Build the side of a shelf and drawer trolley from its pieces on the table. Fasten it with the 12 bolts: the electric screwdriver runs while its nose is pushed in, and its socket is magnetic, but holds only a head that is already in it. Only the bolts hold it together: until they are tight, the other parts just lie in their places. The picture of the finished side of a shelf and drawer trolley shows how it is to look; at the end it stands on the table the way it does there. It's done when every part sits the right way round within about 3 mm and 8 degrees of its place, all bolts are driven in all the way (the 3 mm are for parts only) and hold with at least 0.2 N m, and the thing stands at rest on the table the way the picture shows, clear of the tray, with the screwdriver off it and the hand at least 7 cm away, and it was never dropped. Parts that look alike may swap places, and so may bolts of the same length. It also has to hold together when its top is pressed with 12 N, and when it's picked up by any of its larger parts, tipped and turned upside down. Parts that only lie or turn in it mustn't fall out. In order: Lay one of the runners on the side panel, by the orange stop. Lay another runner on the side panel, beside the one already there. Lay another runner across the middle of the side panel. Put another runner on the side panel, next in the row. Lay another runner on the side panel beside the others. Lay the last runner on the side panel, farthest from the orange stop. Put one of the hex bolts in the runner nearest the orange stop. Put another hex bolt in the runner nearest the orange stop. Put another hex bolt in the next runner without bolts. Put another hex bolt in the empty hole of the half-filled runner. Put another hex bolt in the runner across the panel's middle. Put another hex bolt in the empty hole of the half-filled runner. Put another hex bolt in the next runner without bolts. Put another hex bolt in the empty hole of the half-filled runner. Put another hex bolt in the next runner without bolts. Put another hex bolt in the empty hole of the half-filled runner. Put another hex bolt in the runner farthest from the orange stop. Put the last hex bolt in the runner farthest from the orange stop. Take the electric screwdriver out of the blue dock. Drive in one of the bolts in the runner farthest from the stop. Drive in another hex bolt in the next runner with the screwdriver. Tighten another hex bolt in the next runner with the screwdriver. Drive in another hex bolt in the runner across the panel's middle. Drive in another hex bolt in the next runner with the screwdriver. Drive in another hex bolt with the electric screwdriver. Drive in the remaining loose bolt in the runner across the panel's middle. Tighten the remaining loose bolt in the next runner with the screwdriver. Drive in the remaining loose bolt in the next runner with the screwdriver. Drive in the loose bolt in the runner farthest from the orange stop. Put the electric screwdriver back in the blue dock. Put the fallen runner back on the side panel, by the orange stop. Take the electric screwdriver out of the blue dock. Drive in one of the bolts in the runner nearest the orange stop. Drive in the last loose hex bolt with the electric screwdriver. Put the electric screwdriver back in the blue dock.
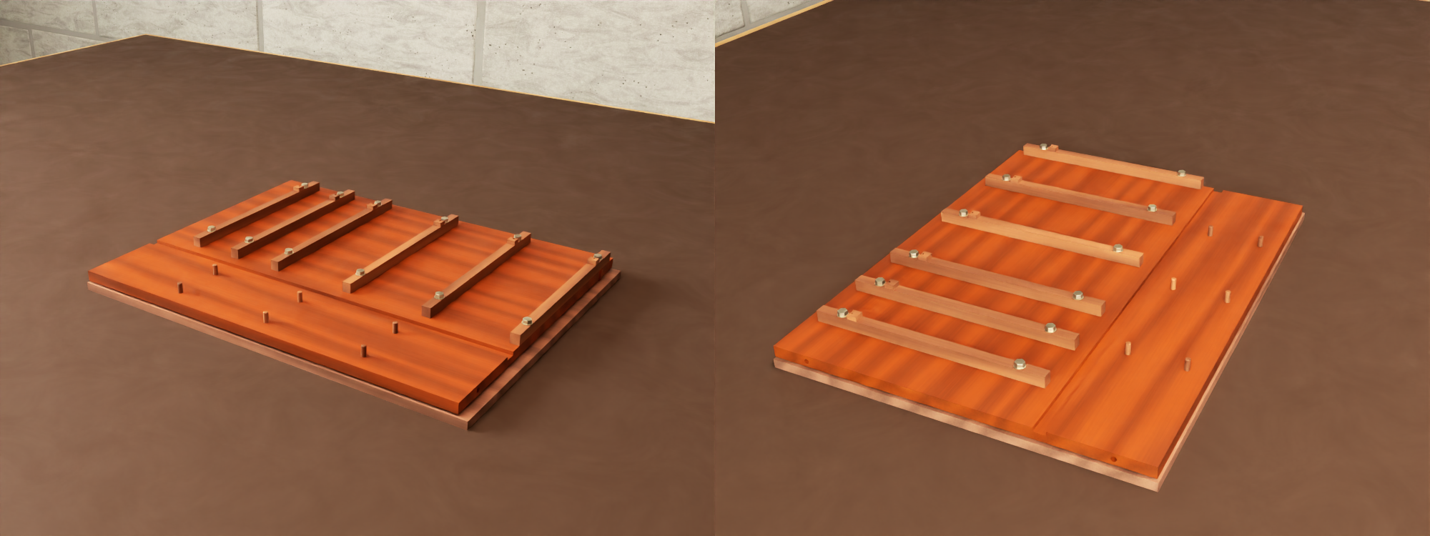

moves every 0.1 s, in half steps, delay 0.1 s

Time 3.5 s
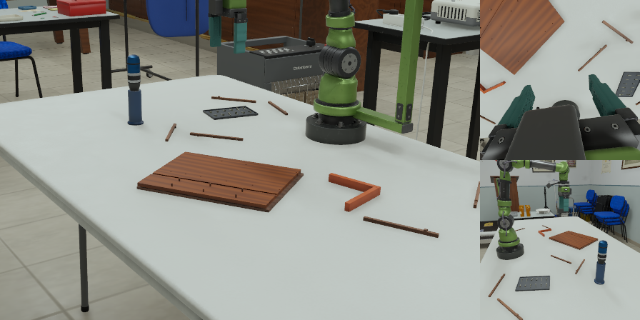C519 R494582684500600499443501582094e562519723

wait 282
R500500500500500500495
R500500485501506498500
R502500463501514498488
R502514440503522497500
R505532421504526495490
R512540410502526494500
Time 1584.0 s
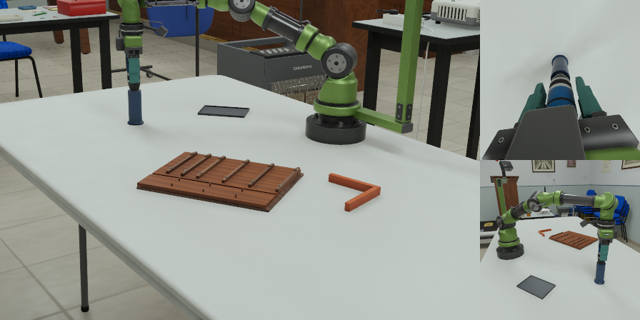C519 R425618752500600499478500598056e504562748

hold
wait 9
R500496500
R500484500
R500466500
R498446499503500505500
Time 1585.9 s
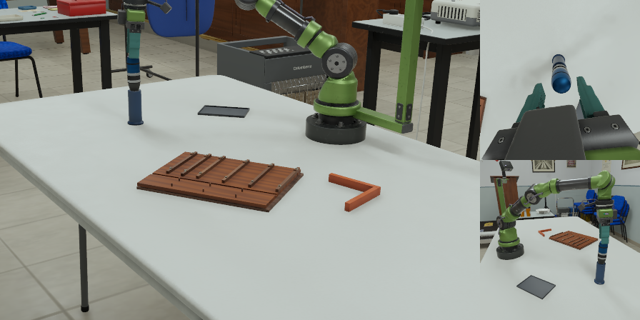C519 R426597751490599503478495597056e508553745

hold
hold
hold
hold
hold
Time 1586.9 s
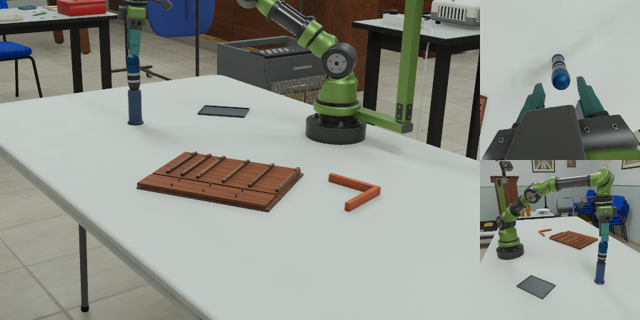C519 R426597751490599503478495597056e508553745

done
